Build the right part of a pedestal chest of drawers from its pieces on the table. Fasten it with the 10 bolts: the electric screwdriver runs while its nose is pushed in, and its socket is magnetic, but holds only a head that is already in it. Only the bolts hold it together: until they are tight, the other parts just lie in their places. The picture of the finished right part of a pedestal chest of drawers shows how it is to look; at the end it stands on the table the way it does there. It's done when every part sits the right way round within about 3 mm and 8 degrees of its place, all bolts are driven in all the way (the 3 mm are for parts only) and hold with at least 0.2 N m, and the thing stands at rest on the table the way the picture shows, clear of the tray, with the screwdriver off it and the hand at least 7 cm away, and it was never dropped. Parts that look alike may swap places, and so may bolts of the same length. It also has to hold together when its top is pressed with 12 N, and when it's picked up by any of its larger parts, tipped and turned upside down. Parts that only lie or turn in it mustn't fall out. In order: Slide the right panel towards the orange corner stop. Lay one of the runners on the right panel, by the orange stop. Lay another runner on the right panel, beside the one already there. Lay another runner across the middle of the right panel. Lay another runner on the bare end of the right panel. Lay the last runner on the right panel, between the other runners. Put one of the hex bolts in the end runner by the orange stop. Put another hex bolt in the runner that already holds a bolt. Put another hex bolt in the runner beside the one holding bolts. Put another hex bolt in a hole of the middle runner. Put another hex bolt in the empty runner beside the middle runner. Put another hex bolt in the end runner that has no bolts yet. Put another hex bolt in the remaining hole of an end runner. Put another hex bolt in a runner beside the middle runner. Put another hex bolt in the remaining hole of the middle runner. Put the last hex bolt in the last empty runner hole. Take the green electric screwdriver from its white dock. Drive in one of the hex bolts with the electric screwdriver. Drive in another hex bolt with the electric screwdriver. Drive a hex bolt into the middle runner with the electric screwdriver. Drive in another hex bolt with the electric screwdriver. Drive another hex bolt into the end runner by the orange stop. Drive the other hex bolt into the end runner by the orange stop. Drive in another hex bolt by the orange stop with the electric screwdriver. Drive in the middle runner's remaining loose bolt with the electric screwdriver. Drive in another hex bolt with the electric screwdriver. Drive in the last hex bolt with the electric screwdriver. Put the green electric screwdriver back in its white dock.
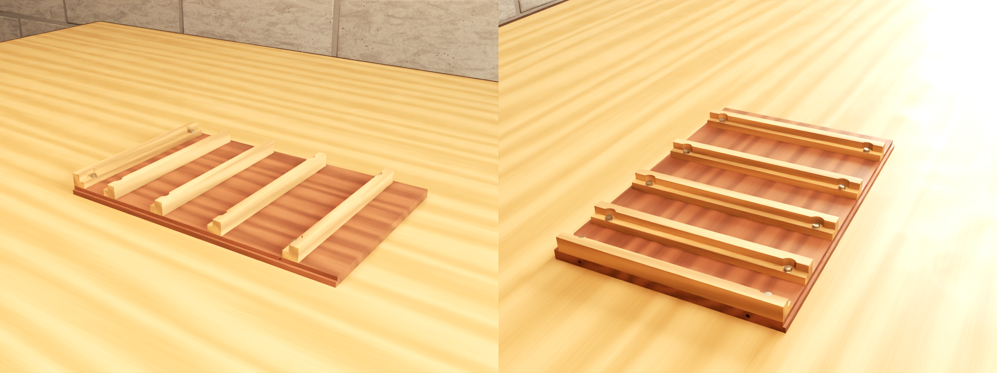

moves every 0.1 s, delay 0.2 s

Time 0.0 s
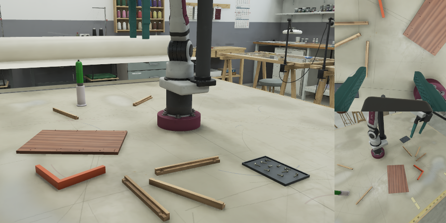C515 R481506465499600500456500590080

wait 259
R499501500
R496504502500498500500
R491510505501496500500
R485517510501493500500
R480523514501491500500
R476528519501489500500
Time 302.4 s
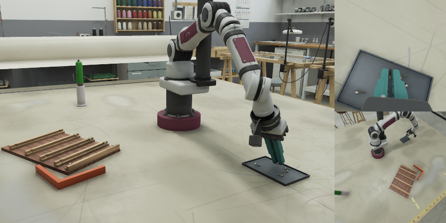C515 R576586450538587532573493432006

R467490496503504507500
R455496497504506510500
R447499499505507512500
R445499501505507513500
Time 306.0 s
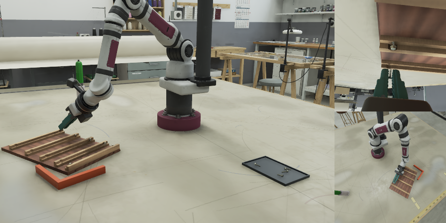C515 R409583509435563543445500417006

hold
hold
hold
hold
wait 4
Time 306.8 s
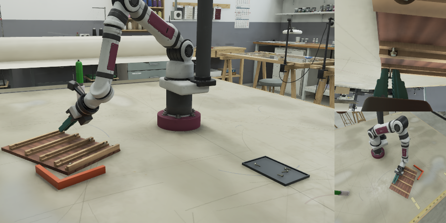C515 R409584509435562543445500417006

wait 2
R499500500
R498500501
R497501503
R496501503
R496500503
R497500503
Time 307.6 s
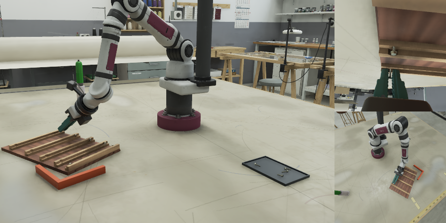C515 R408585510435562543445500417006

R498501502
R499502501
R500503501
hold
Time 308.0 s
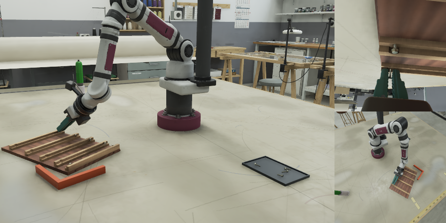C515 R407585511435562543445500417006

R500502500
R499503500
R500503500
R500503500
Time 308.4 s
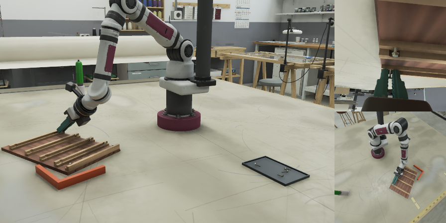C515 R407586511435562543445500417006

R500502501
hold
hold
hold
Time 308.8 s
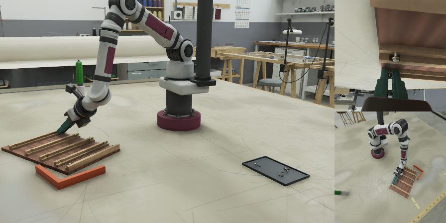C515 R407587511435562543445500417006

hold
hold
hold
hold
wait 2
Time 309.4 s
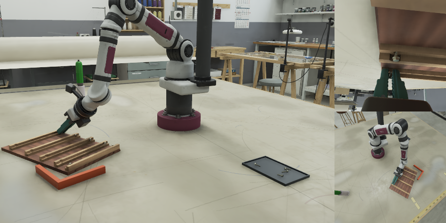C515 R407587511435562543445500417006

hold
hold
hold
hold
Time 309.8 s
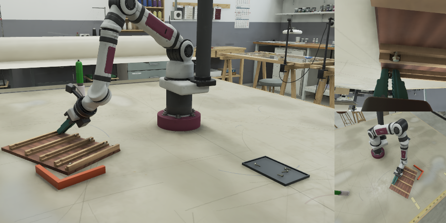C515 R407587511435562543445500417006

hold
R500500500500500500515
R500500500500500500506
hold
hold
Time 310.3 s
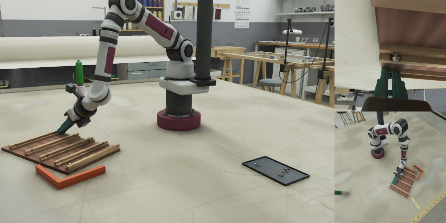C515 R407587511435562543445500417012

hold
R500497500
R501494500
R503490497499500499500
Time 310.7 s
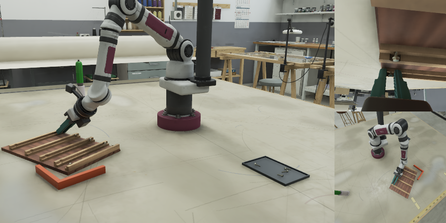C515 R407587511435562543445500417012

R506487492
R512485484498500497500
R519487477496501495500
R527493470495501494500
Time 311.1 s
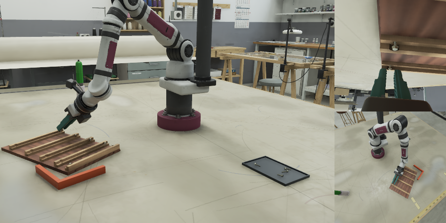C515 R409583510435563542445499417012

R534498465494501492500
R537501463493502491500
R539502464492502491500
R542500467492501491500
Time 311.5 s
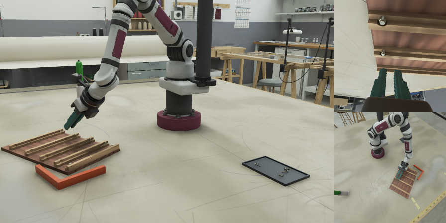C515 R420579497441571538444498417012

R544499470492501490500
R544500472492502489500
R544501473492502489500
R546501474492502489500
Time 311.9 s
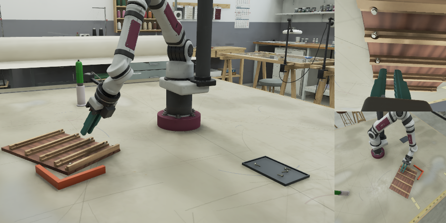C515 R438579483452582531442496418012

R548501475492502489500
R549502476492502488500
R550502477491502488500
R552502478491502488500
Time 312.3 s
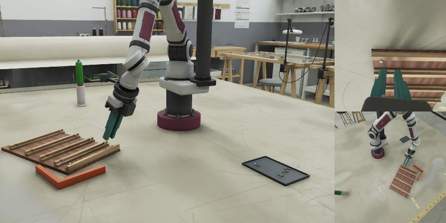C515 R458579472465591522439496421012

R552502478492502488500
R552501479492502488500
R552501480492502488500
R552500481492502488500
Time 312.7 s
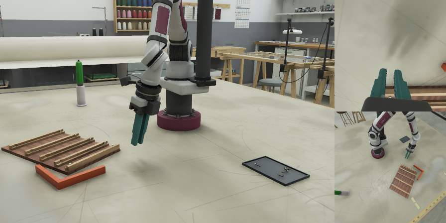C515 R483580461482598510436496423012

R552499482492502488500
R551500485492502488500
R551500488493502488500
R553499491493502488500
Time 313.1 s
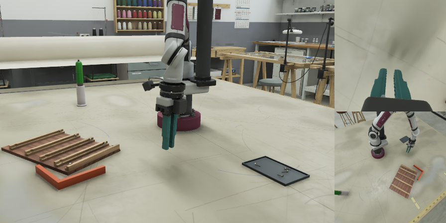C515 R506580454498600499434498425012

R555499493493502488500
R555500496493501488500
R555501498493501488500
R554500499494502489500
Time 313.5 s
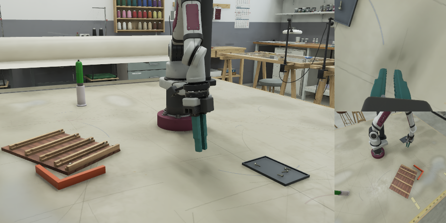C515 R526579450511599490432501427012

R553500501494502489500
R549502502495501490500
R541506503496501492500
R527510502497501494500
